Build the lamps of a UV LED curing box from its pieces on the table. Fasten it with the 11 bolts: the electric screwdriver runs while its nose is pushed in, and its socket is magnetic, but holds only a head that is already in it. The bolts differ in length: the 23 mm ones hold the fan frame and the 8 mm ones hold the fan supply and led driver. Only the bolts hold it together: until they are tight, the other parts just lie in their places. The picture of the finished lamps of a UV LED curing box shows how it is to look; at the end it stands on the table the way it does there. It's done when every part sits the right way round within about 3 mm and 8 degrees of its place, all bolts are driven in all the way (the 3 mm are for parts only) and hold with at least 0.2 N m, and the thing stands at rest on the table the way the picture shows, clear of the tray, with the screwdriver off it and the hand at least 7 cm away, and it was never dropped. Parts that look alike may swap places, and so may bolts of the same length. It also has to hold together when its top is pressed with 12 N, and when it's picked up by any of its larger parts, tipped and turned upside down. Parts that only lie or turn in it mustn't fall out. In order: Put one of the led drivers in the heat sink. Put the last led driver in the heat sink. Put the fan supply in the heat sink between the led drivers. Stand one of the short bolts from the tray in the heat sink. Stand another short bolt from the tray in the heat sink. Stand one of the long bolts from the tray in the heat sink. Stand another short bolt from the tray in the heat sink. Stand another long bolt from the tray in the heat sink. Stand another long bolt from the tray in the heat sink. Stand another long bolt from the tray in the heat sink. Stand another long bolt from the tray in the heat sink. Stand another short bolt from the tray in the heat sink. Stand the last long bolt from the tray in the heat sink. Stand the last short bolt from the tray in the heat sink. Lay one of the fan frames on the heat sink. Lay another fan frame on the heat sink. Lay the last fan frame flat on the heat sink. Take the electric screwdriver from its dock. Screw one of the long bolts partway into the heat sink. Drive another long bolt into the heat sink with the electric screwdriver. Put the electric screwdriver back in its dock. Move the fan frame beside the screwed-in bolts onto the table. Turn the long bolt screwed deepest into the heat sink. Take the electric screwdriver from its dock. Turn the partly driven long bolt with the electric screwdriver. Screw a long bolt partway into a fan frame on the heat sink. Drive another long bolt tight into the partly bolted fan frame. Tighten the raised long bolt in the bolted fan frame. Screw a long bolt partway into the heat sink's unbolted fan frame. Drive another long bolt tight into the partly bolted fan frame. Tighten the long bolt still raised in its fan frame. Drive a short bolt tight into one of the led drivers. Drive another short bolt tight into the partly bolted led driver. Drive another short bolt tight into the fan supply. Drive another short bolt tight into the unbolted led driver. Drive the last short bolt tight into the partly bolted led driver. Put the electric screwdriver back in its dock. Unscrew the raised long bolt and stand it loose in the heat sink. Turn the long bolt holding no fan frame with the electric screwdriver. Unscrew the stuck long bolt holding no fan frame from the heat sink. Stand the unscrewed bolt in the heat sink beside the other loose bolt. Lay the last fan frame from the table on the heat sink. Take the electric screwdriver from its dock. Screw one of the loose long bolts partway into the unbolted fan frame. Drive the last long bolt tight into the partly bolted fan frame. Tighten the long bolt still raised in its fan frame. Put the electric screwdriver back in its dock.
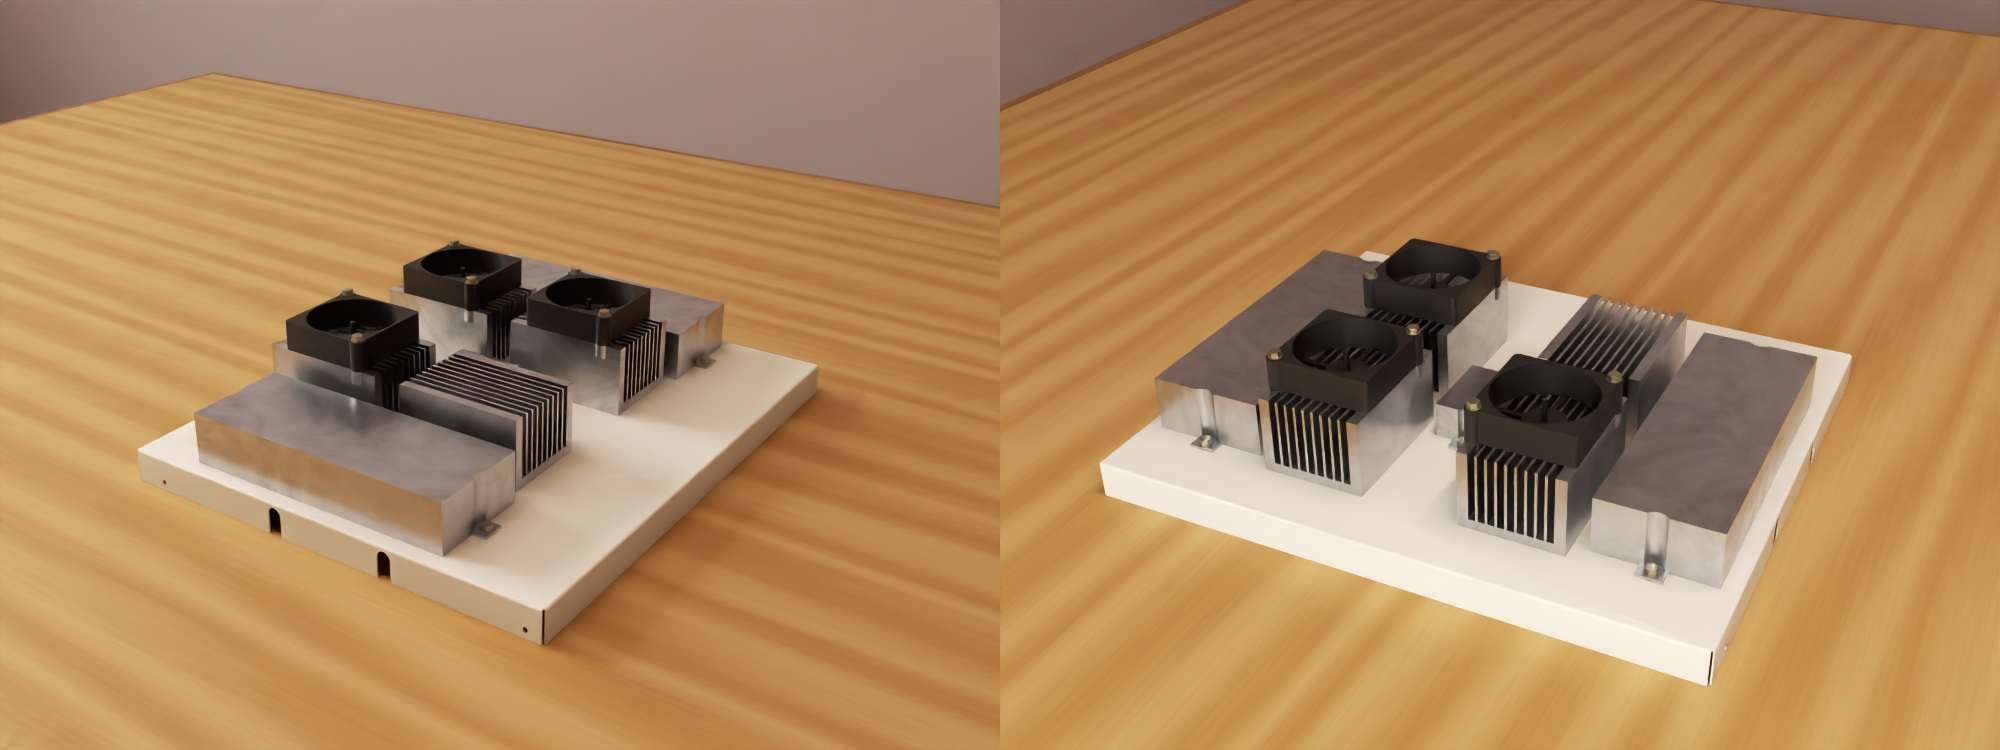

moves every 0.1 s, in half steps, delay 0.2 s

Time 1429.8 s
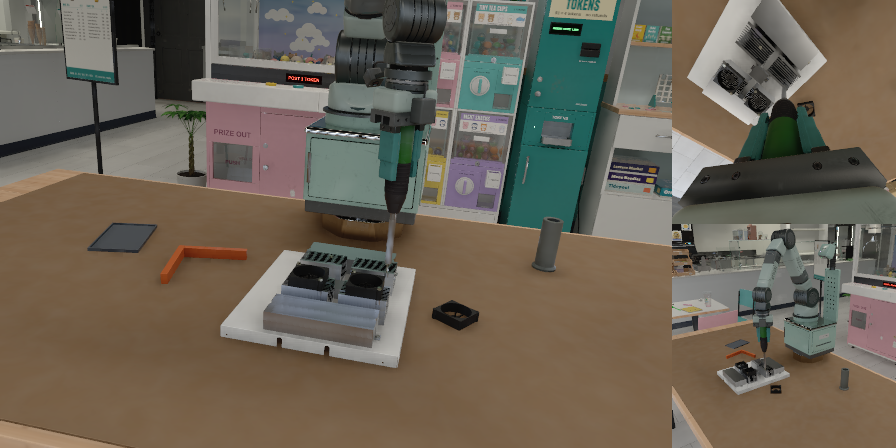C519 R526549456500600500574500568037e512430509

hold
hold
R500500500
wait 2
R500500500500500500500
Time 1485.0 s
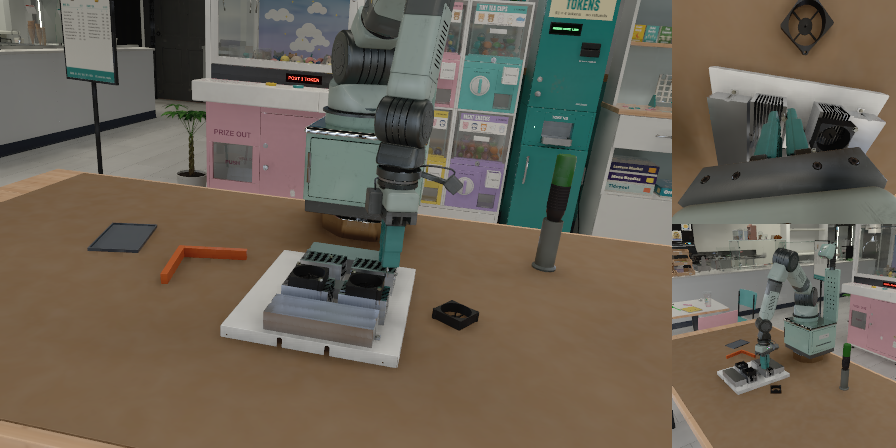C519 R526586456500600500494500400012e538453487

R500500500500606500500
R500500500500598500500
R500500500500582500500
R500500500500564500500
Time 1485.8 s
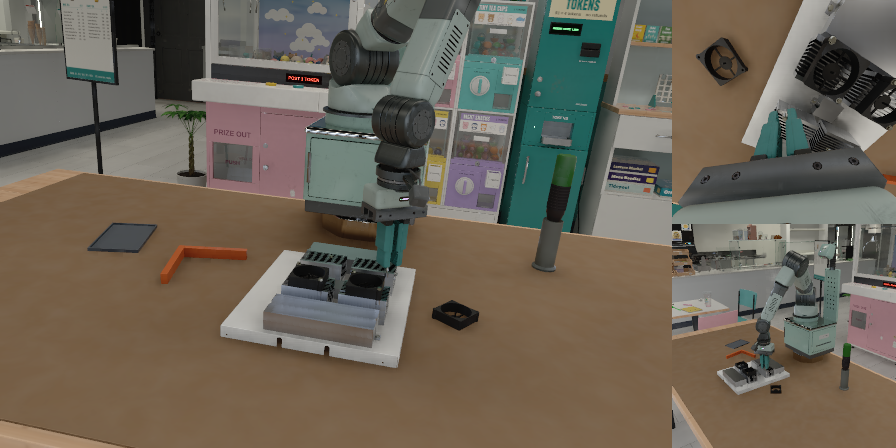C519 R527586456501600500408501461012e550457489

hold
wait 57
R500502500
R498506501
R498508501
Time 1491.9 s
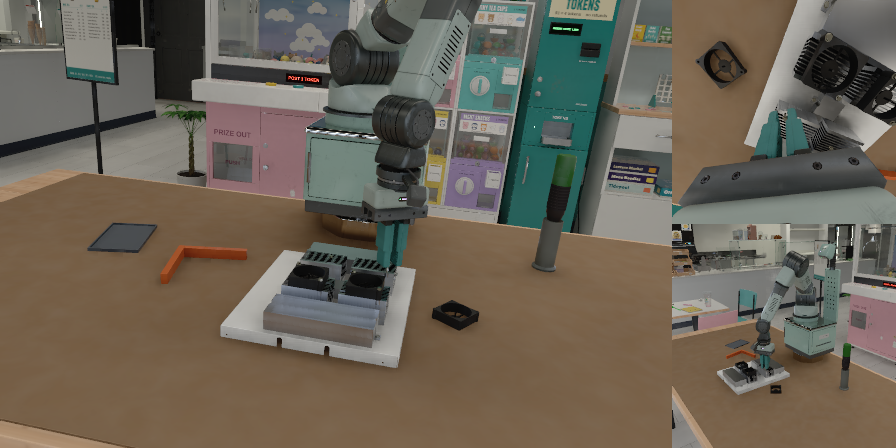C519 R527586456501600500408501461012e550457489

R498508501
hold
hold
hold
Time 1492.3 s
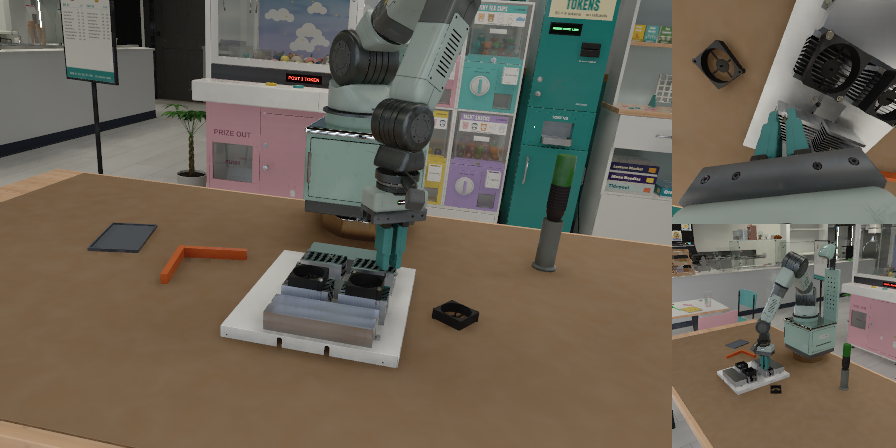C519 R526588457501600500408501461012e549457488

R500500500
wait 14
R500500500500500500488
hold
hold
hold
hold
hold
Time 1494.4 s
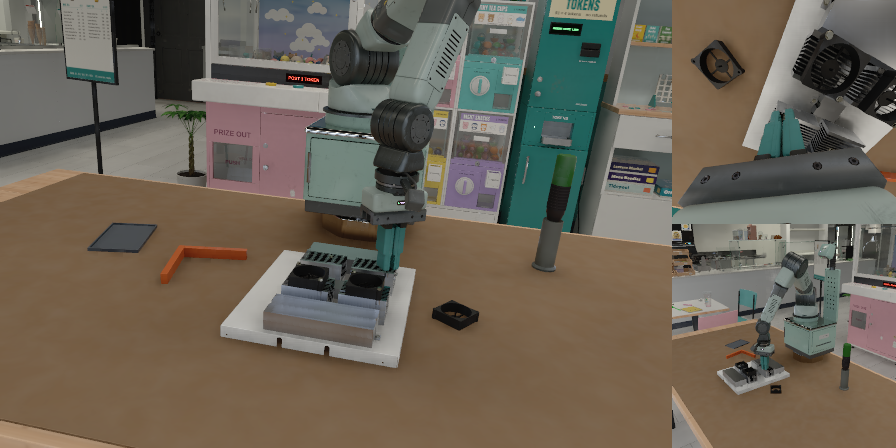C519 R526588457501600500408501461006e549457488

hold
hold
hold
hold
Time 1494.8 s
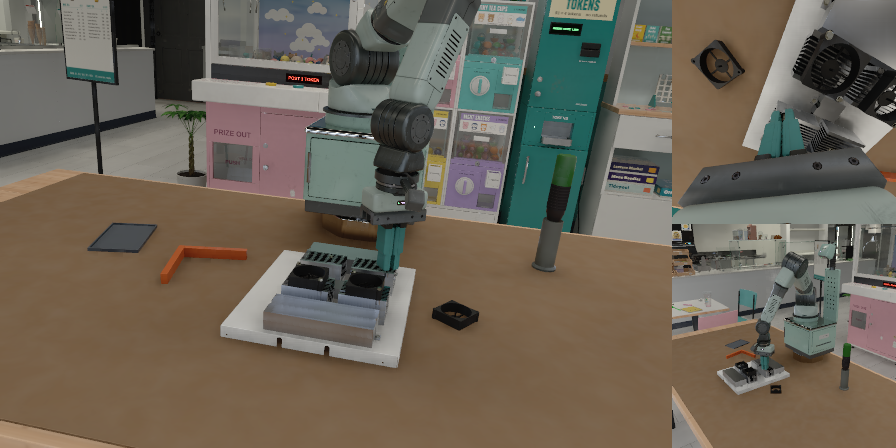C519 R526588457500600500408500461006e549457488

hold
hold
hold
hold
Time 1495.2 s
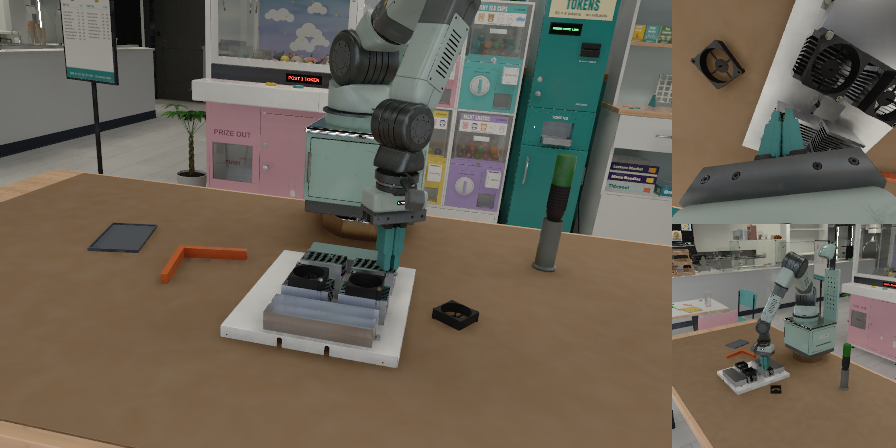C519 R526588457500600500408500461006e549457488

hold
hold
hold
R500500500500498500500
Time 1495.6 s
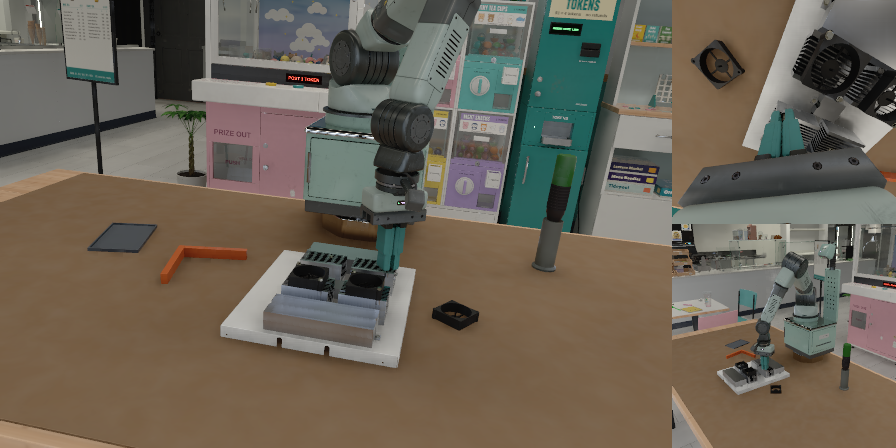C519 R526588457500600500408500461006e549457488

hold
R500500500500496500500
R500500500500496500500
R500500500500494500500
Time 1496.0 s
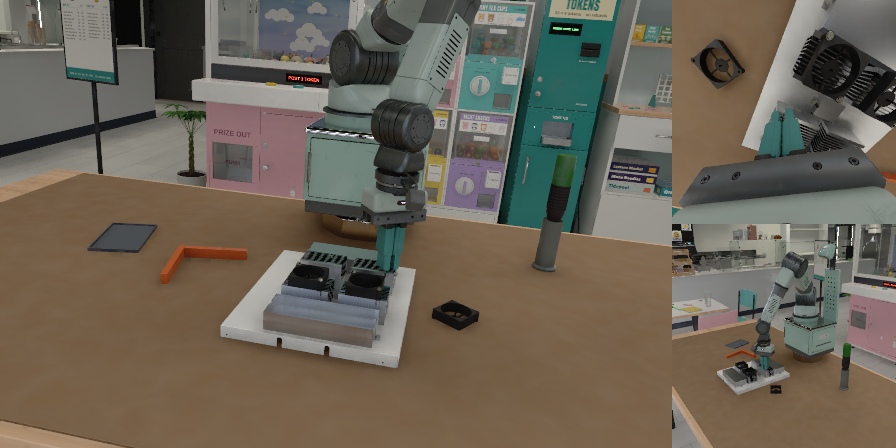C519 R526588457500600500408500460006e549457488

R500500500500494500500
hold
R500500500500496500500
R500500500500494500500
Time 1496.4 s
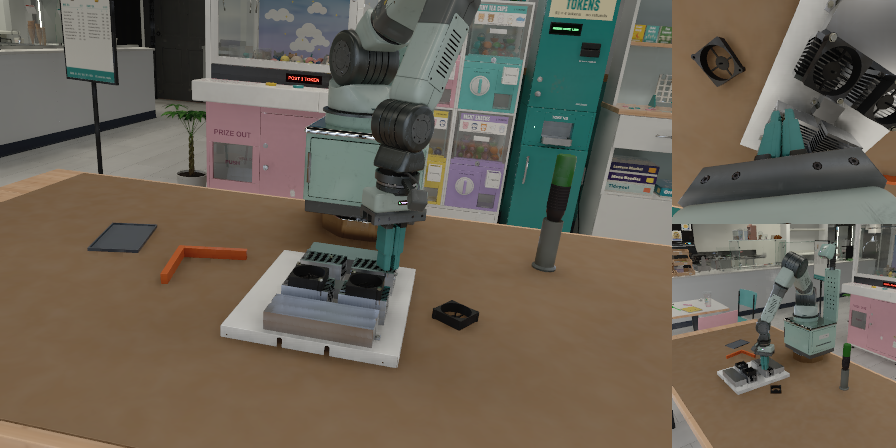C519 R526588457500600500410500457006e549457488

R500500500500494500500
R500500500500496500500
R500500500500496500500
R500500500500494500500
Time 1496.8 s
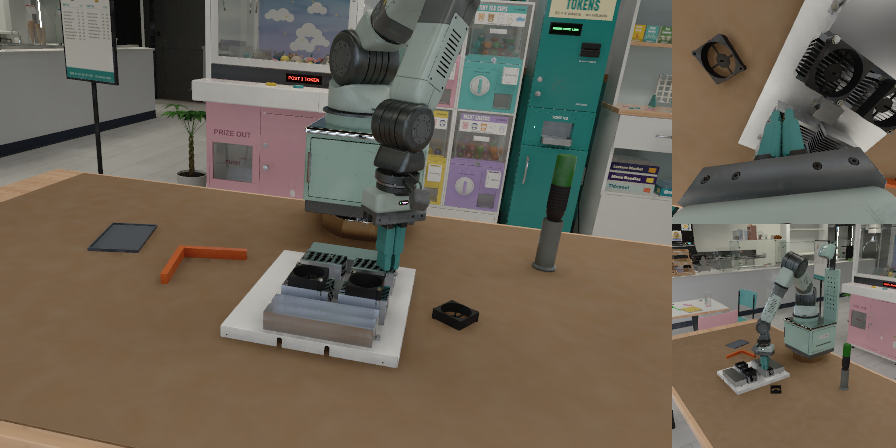C519 R526588457500600500411500454006e549457488

R500500500500494500500
R500500500500496500500
R500500500500496500500
R500500500500494500500
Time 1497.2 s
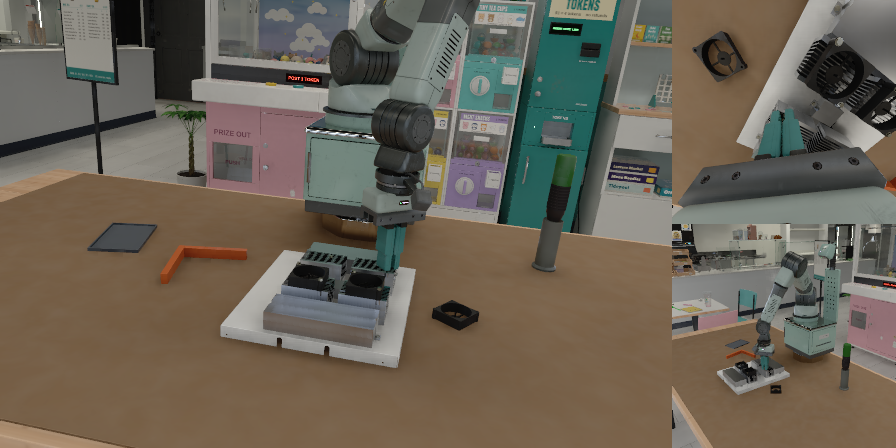C519 R526588457500600500413500451006e548457488

R500500500500494500500
R500500500500494500500
hold
R500500500500496500500
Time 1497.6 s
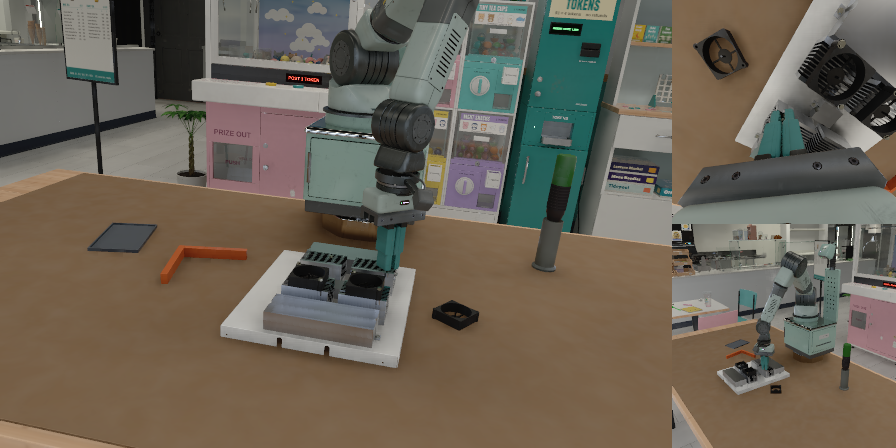C519 R526588457500600500415500448006e548457488

R500500500500494500500
R500500500500494500500
R500500500500494500500
hold
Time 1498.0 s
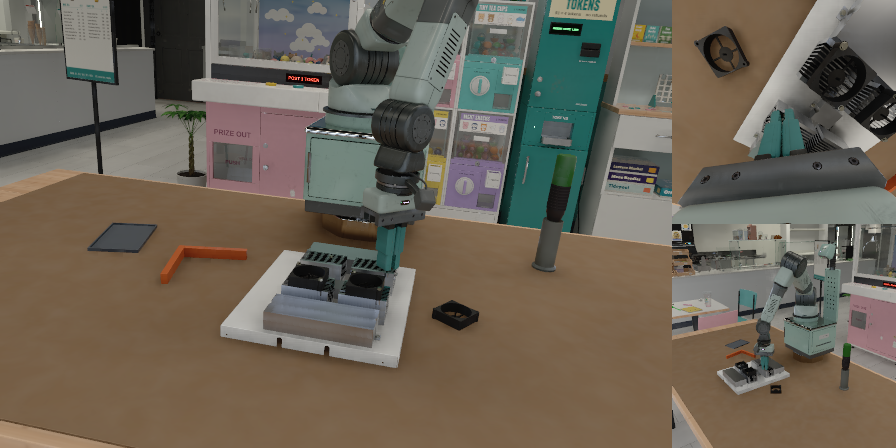C519 R526588457500600500417500445006e548457488

R499500498499494498500
hold
R499500498500494500500
hold
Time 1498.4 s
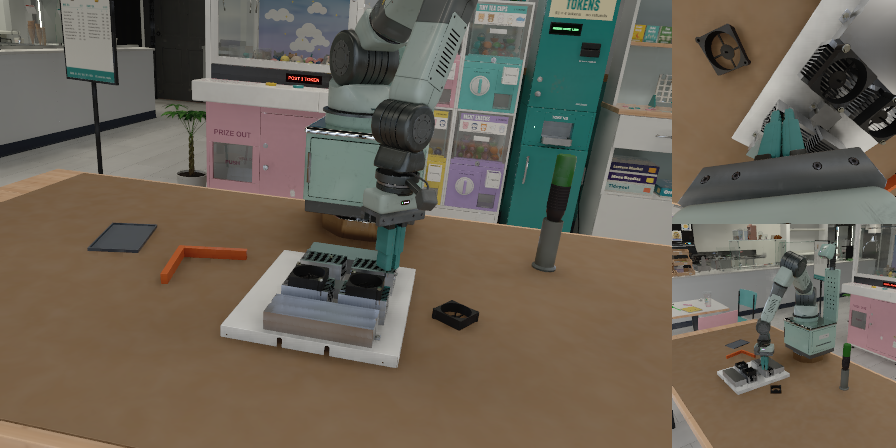C519 R526588457501600500419501442006e547456488

R500500500500494500500
hold
R499500498500494500500
R499500498500494500500
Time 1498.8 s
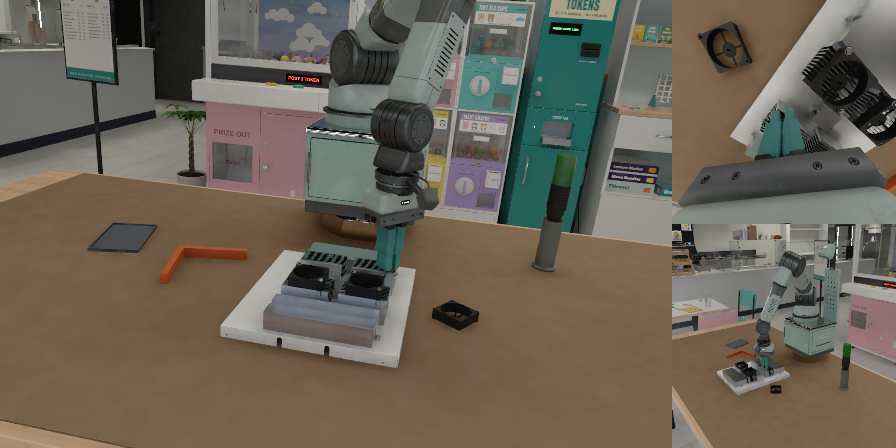C519 R526588457501600500421501439006e546456488

hold
R502500499498496501500
R502500499498494501500
R502500499500494500500
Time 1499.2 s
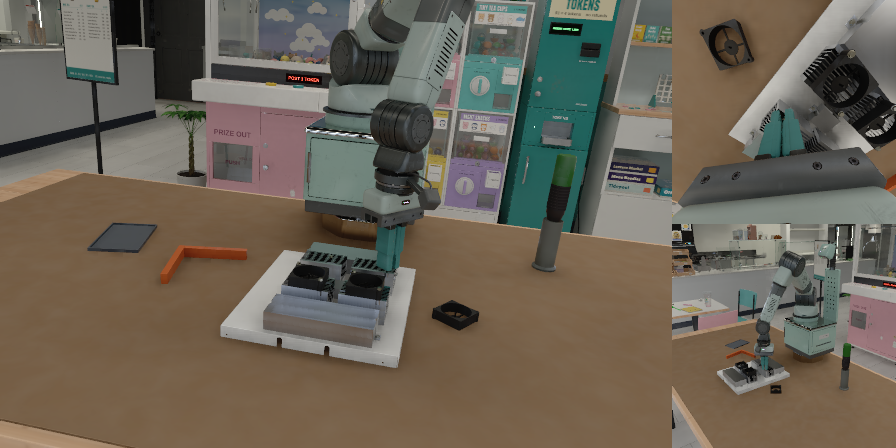C519 R526588457501600500423501437006e546456488

R500500500500494500500
hold
R500500500500496500500
R500500500500494500500
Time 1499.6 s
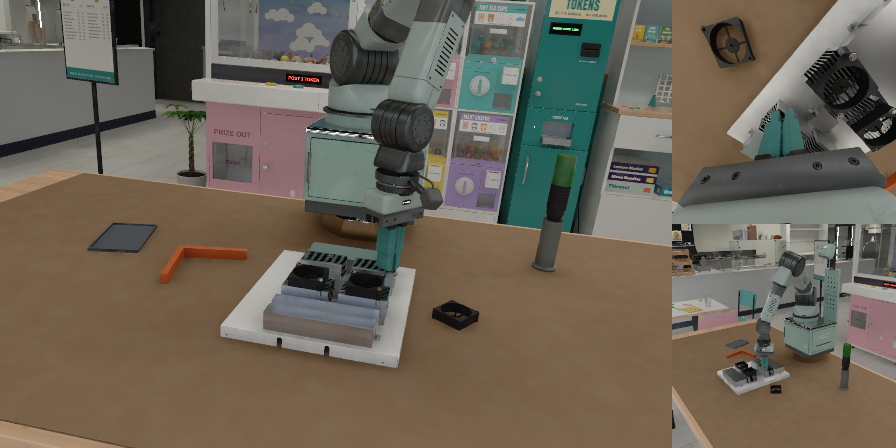C519 R526588456500600500425500434006e546456488

R500500500500494500500
R500500500500496500500
R500500500500496500500
R500500500500494500500
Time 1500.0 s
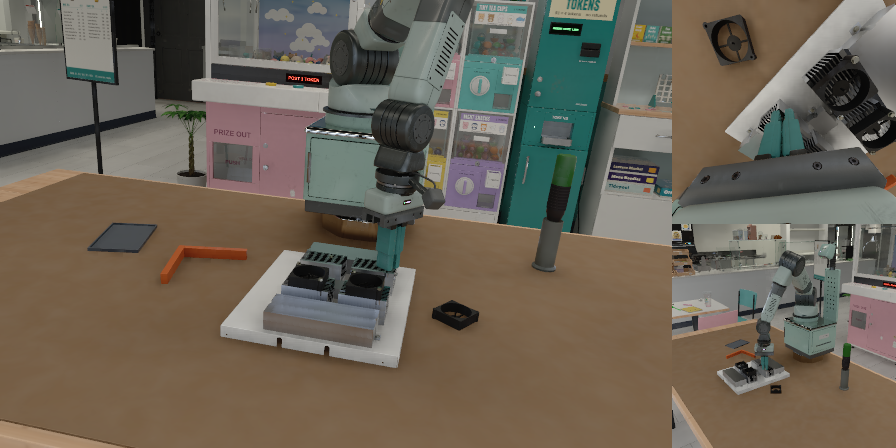C519 R526588456500600500427500431006e546456487

R502500499500494500500
R500500500500494500500
hold
R500500500500496500500
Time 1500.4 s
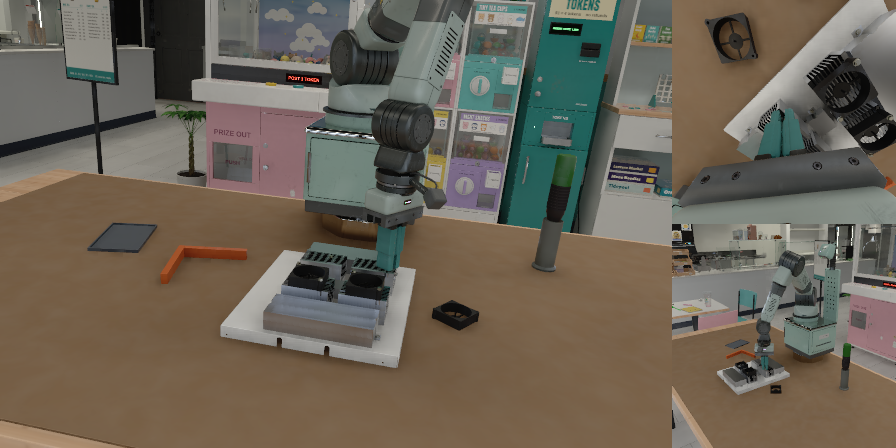C519 R526588456500600500430500429006e545456487

R500500500500494500500
hold
R500500500500496500500
R500500500500494500500
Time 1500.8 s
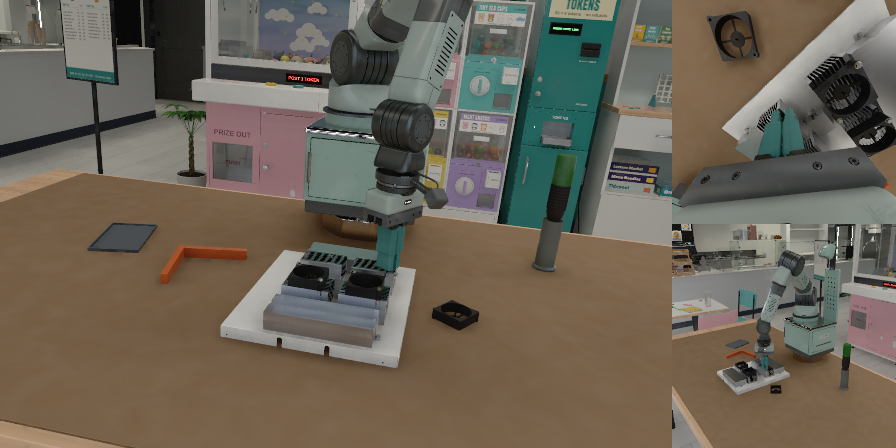C519 R526588456500600500433500426006e545456487

hold
R500500500500496500500
R500500500500494500500
R500500500502494499500
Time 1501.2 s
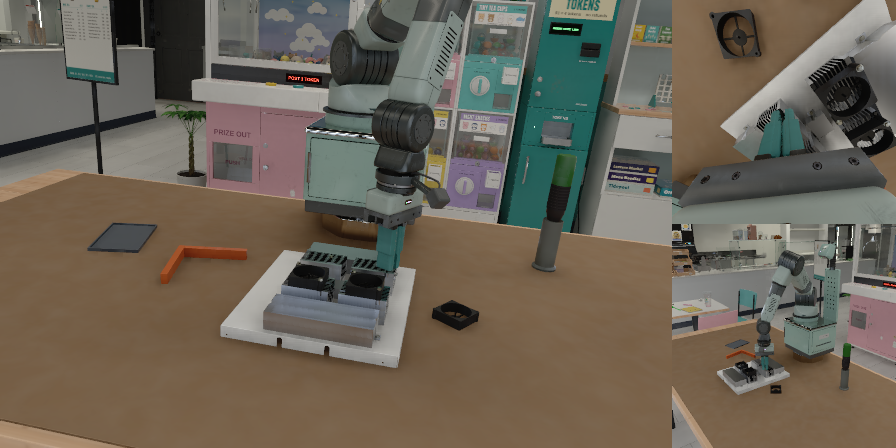C519 R526588456500600500435500424006e544455487

R500500500502494499500
R500500500500496500500
hold
R500500500500498500500
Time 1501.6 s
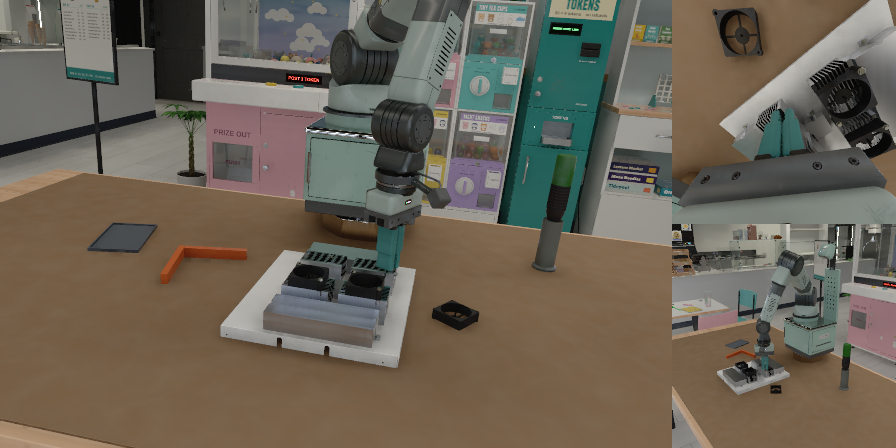C519 R526588456500600501438501422006e544455487

hold
hold
hold
hold
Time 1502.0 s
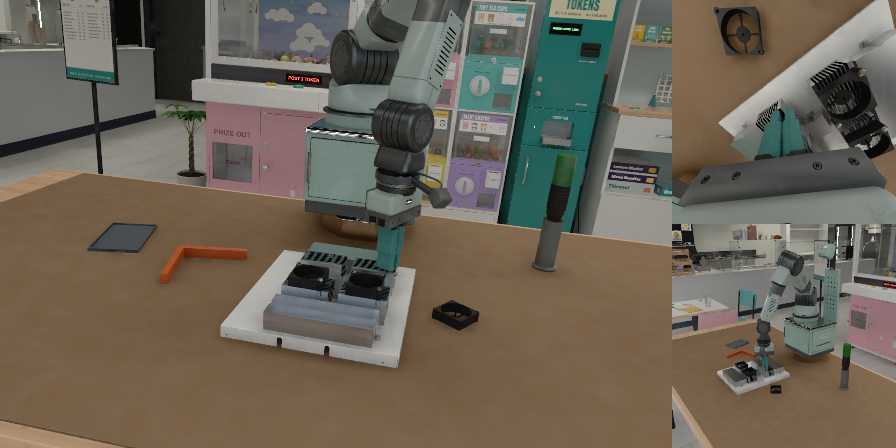C519 R526588456500600500439500421006e544455487

hold
hold
hold
R500500500500498500500
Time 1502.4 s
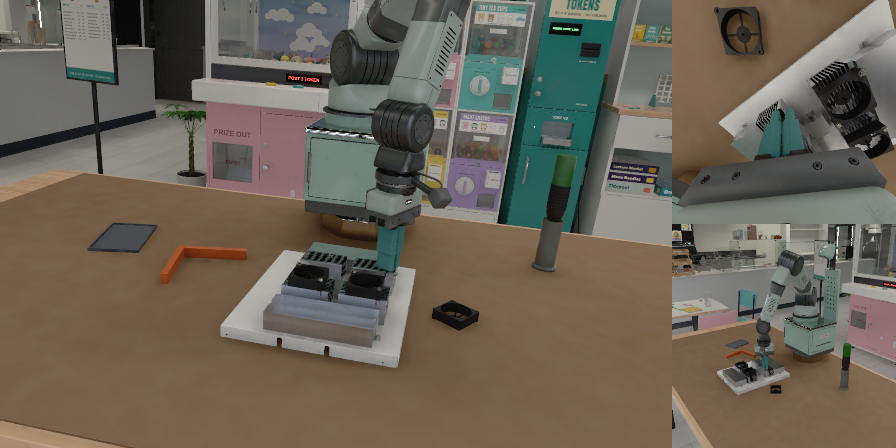C519 R526588456500600501439500421006e544455487

R500500500500496500500
R500500500500494500500
R500500500500492500500
R500500500500490500500
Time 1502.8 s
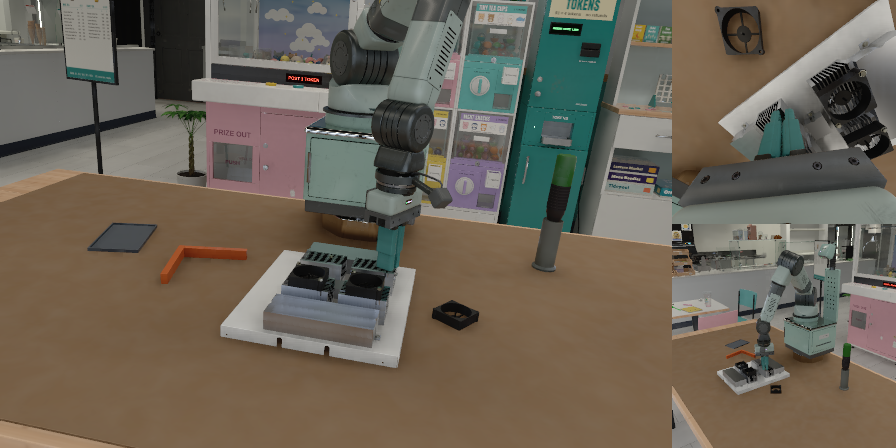C519 R526588456500600500440500420006e544455487

R500500500500488500500
R500500500500486500500
R500500500500484500500
R500500500500484500500
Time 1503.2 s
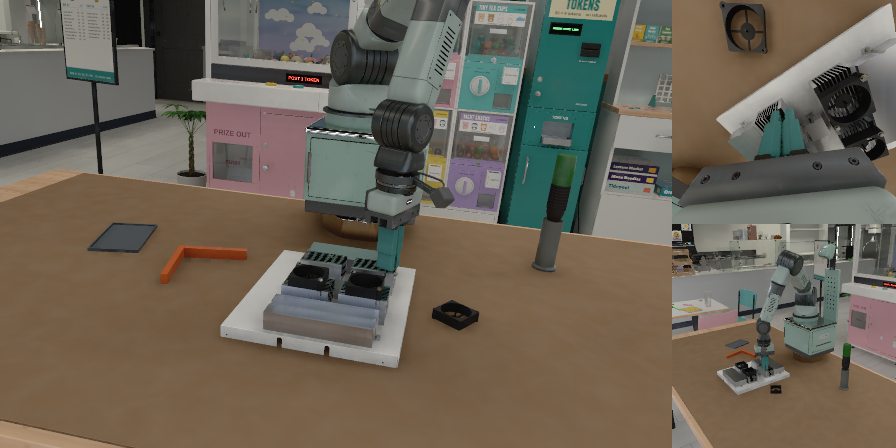C519 R526588457500600500446500416006e543455487

R500500500500484500500
R500500500500486500500
R500500500499486498500
R500500500499486498500
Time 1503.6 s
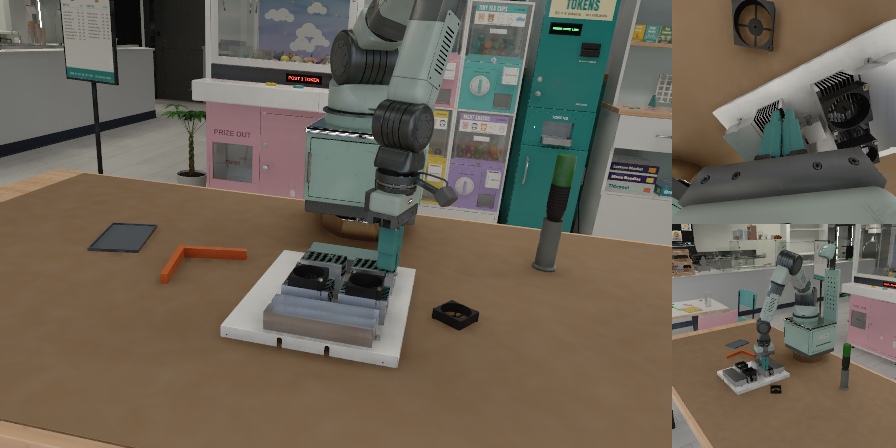C519 R526588457500600500456500410006e542455487

R500500500500484500500
R500500500500484500500
R499500498500486500500
R499500498500486500500
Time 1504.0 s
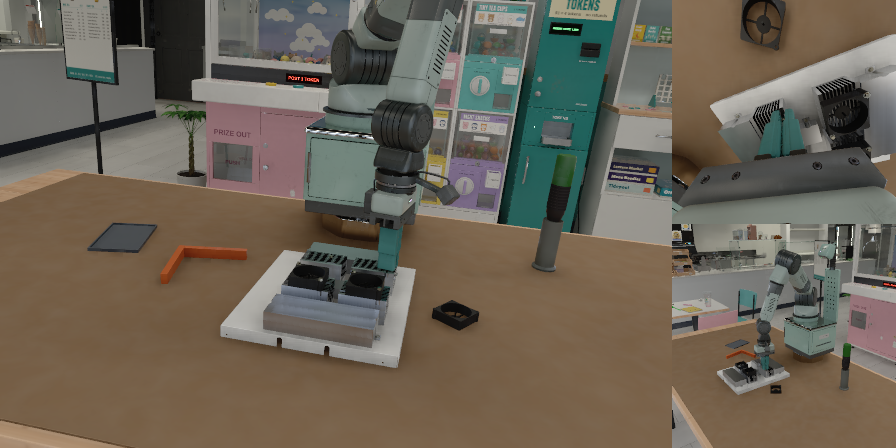C519 R526588457500600500466500406006e540454486

R500500500500486500500
R500500500500486500500
R499500498500486500500
R499500498500486500500
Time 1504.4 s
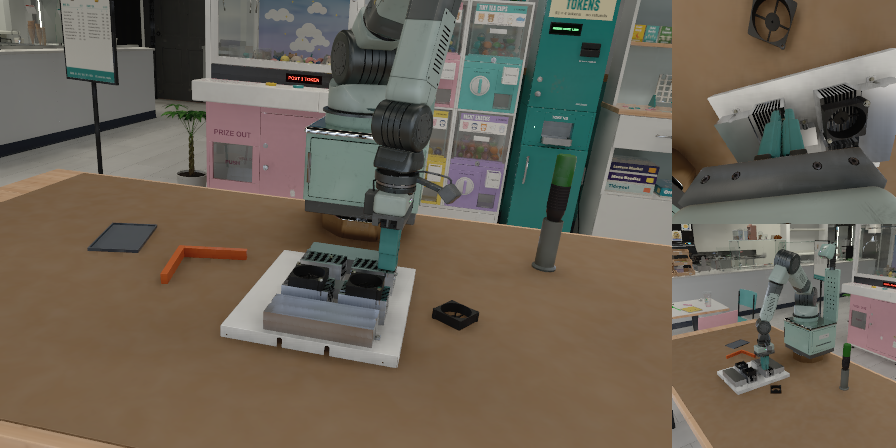C519 R526588457500600500475500403006e539454486

R500500500500488500500
R500500500498490501500
R500500500500492500500
hold
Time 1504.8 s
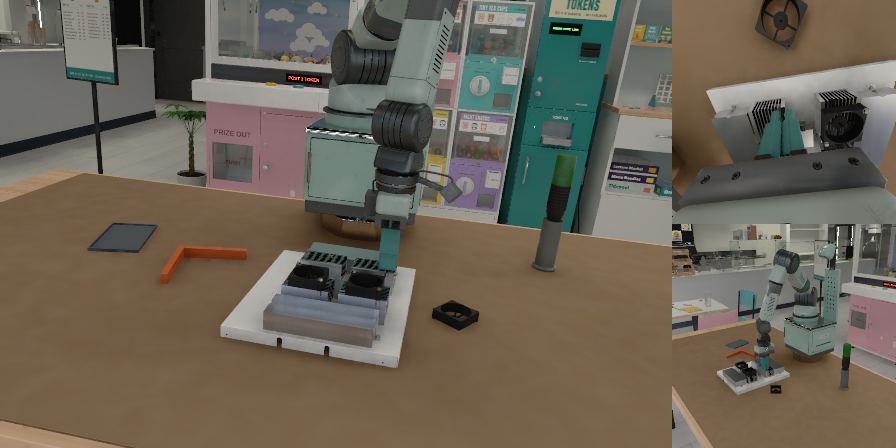C519 R526588457500600500484501401006e538454486

R500500500500498500500
hold
hold
hold
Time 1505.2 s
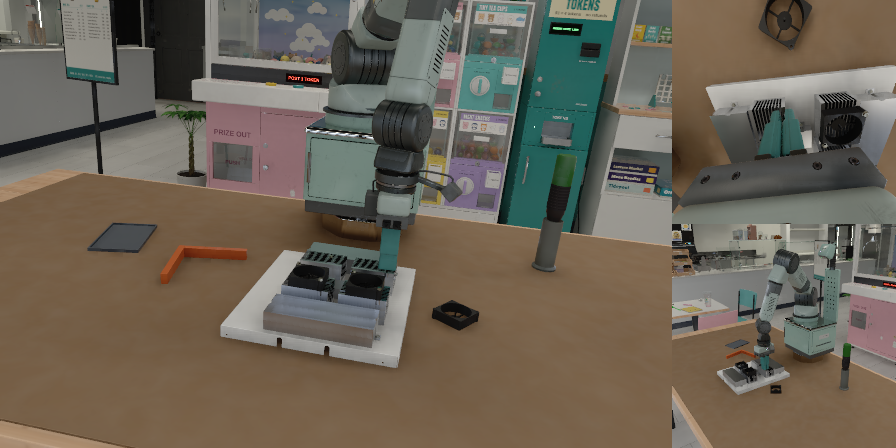C519 R526588457500600500487500401006e538454486

hold
R500500500500498500500
R500500500500490500500
R500500500500480500500
